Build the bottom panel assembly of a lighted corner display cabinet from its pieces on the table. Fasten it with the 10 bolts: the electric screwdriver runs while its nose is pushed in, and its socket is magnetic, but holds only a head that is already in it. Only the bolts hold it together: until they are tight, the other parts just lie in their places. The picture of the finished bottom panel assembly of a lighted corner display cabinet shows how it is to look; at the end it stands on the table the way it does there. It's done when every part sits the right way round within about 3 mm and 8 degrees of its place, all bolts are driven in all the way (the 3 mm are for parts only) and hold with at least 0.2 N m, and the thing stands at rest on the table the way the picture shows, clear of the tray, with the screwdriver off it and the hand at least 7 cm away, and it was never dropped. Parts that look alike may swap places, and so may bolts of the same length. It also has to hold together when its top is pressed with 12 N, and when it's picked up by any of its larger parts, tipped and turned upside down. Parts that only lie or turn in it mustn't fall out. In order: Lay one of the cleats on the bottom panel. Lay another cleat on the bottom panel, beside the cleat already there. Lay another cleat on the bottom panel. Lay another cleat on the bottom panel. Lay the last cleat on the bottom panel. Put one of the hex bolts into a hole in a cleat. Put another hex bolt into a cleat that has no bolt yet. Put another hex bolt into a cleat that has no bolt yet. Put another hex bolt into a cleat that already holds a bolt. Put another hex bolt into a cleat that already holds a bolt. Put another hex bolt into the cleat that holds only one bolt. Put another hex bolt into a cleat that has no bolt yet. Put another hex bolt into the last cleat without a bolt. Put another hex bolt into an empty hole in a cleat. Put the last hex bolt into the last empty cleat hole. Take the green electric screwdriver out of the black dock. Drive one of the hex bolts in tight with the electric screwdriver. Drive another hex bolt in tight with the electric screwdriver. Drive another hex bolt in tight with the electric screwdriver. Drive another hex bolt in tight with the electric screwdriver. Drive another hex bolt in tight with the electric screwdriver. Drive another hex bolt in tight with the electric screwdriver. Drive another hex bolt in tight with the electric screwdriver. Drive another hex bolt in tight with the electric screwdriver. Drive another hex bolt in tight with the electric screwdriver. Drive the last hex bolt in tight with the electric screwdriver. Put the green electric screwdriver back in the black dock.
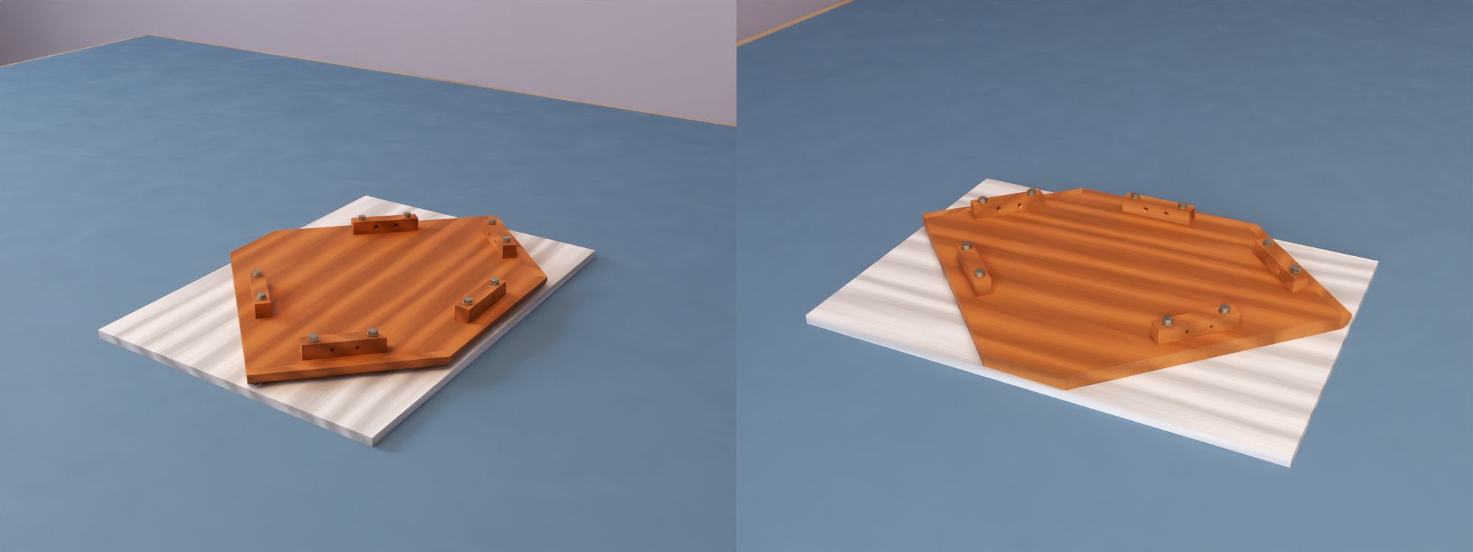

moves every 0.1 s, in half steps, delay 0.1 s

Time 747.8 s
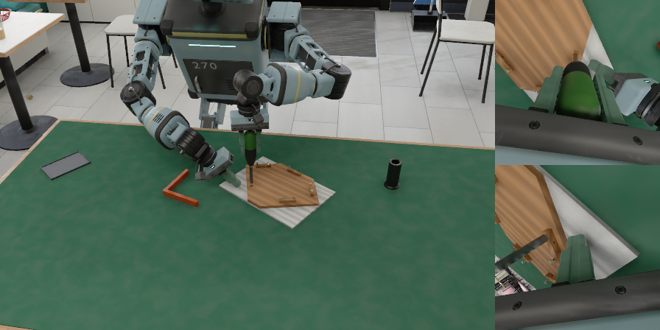C536 R487746560565576497424565503000e402697619 L497712556500599489400499491036e564675598

L501508498
L502504499501498498500
L502500499501496498500
L500498500500496500500
L501496498501496498500
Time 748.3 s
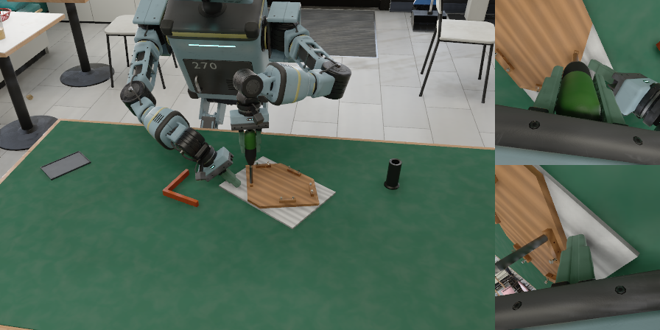C536 R487746560565576497424565503000e402697619 L497712556500599489400499490036e564675597

L501494498
L502490499
L502486501500500500500
L500484500
L498486499e501482498
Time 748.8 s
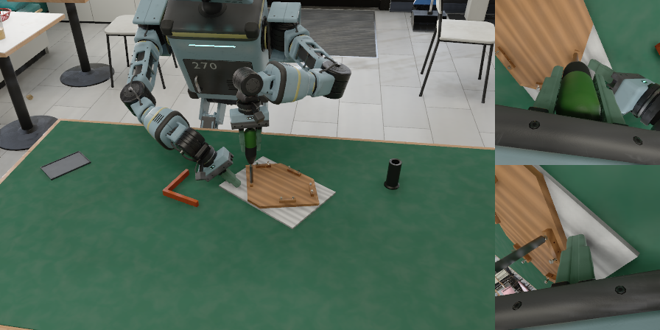C536 R487746560565576497424565503000e402697619 L497710556501599490401500488036e563674597

L499488498
L502488499e504480501
hold
L500496500
hold
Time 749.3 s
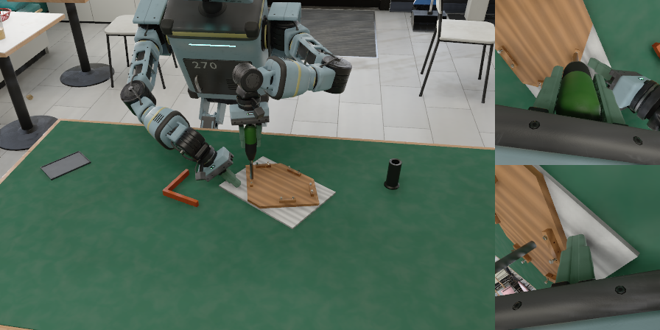C536 R487746560564576497424565503000e402697620 L498707556501599489401500488036e564670597

R499514502
hold
R500512500
hold
hold
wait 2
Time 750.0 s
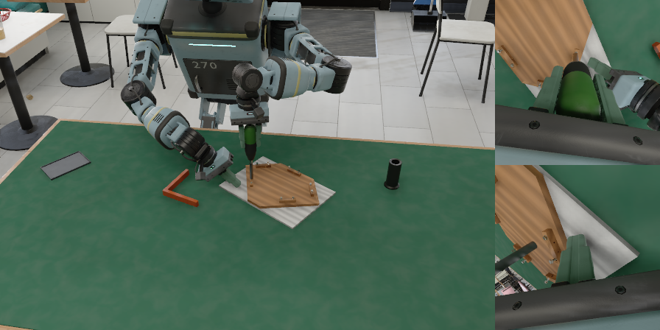C536 R487746560565576498424565503000e402697620 L497707556501599490401500488036e564670597

hold
hold
hold
hold
hold
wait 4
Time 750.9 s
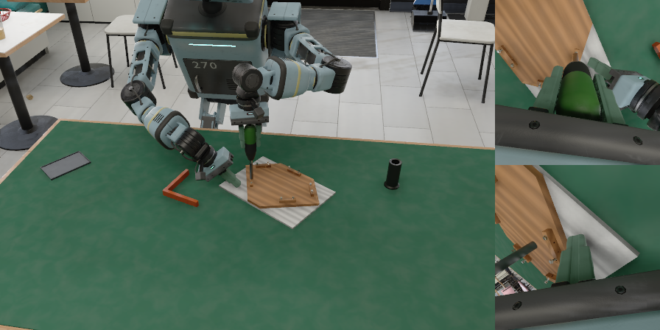C536 R487746560564576498424565503000e402697620 L497707556501599490401500488036e564670597

hold
hold
hold
hold
hold
hold
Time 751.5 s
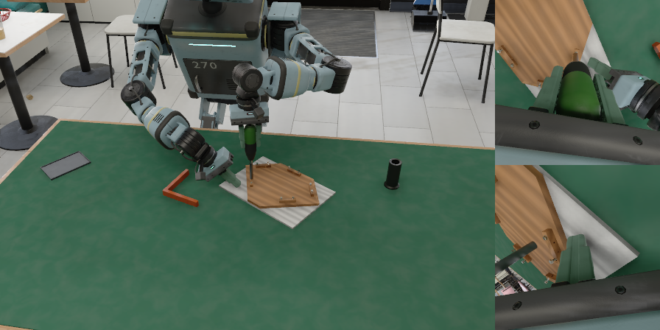C536 R487746560564576498424565503000e402697620 L497707556501599490401500488036e564670597

hold
hold
hold
hold
hold
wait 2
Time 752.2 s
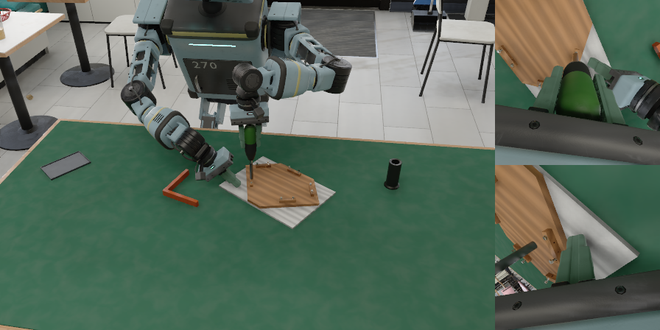C536 R487746560564576498424565503000e402697620 L497707556501599490401500488036e564670597

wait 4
L506498494500502500500
L515496484500508500500
L530496471500514500500
L542496458500518500500
L550496453500522500500
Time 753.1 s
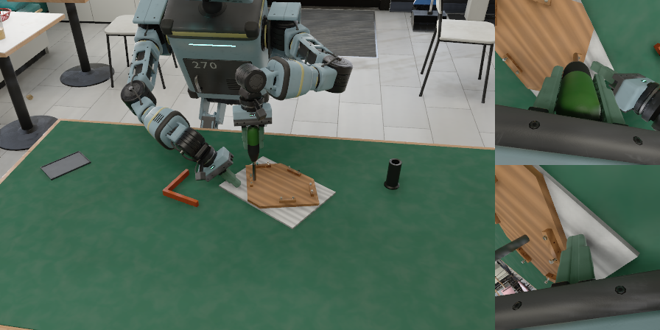C536 R487746560564576498424565503000e402697620 L501707553501599490400500494036e565669598

L551496451500524500500
L551496451500524500500
L550496453500524500500
L544500457499522502500
L536506463499518502500
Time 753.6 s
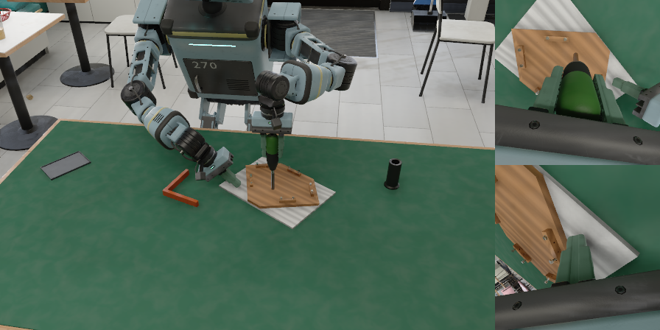C536 R487746560564576498424564503000e402697620 L515706540499600490401501516036e568668599

L524510476500512500500
L509508490
L501504496
hold
hold
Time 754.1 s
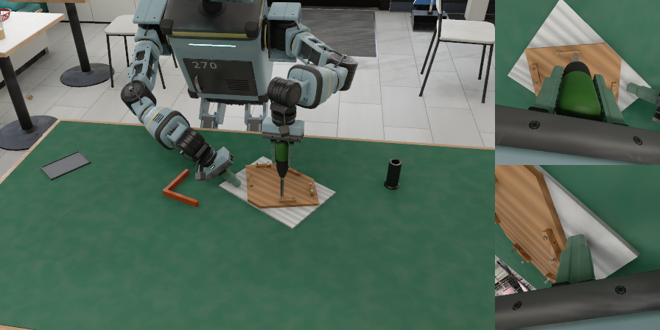C536 R487746560564576498424564503000e402697620 L520708535498599490403500526036e568669599

hold
hold
hold
hold
hold
hold
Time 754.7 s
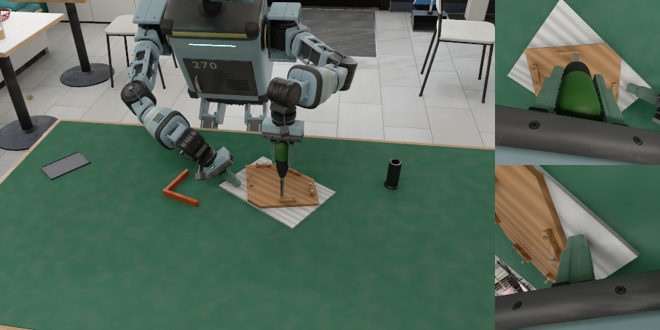C536 R487746560564576498424564503000e402697620 L520708535498599490403500526036e568669599

hold
hold
hold
hold
hold
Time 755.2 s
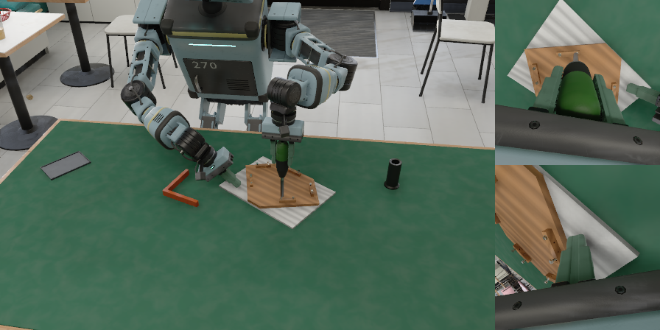C536 R487746560564576498424564503000e402697620 L520708535498599490403500526036e568669599

hold
hold
hold
hold
hold
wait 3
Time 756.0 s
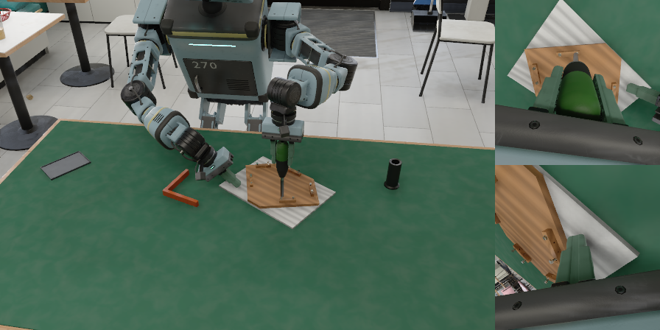C536 R487746560564576498424565503000e402697620 L520708535498599490403500525036e568669599

hold
hold
hold
hold
hold
hold
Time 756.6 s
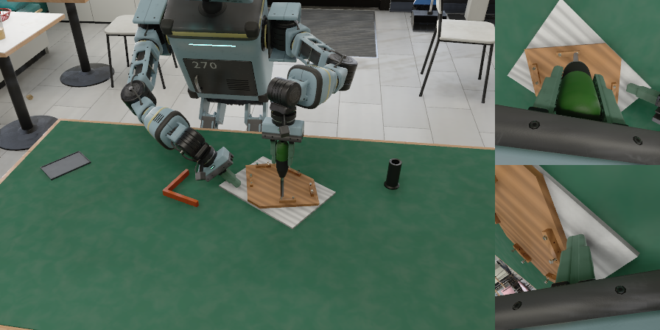C536 R487746560564576498424565503000e402697620 L520708535498599490403500525036e568669599

hold
hold
hold
hold
hold
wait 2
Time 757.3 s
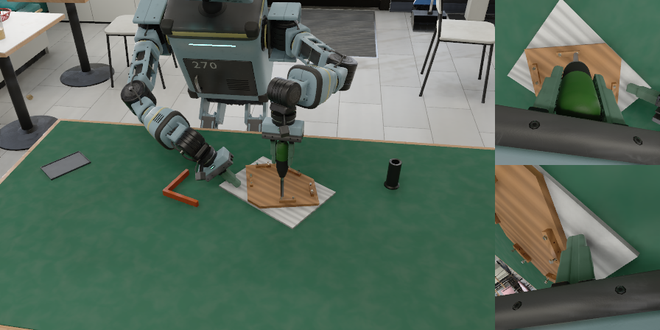C536 R487746560564576498424565503000e402697620 L520708535498599490403500525036e568669599

hold
hold
hold
hold
hold
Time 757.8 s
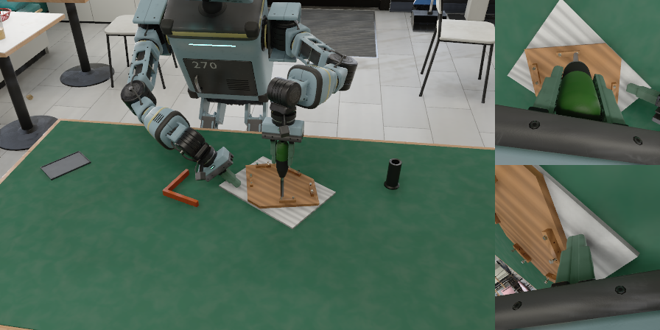C536 R487746560564576498424565503000e402697620 L520708535498599490403500525036e568669599

hold
hold
hold
hold
hold
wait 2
